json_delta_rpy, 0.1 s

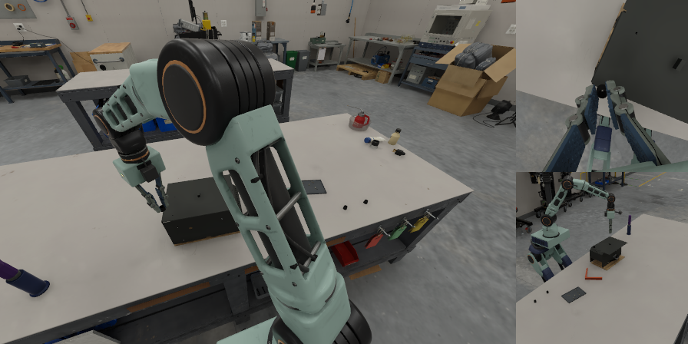R 477 271 223, -1 0 -100, 55 -83 0, 15. Base. Camera 1 108 691, 72 -25 -65, -32 -95 0

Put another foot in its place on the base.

{"arm": {"position": {"x": 3.0, "y": -5.4, "z": -5.0}, "rotation": {"roll": 0.2, "pitch": 0.0, "yaw": -1.2}, "grip": 0.00}}
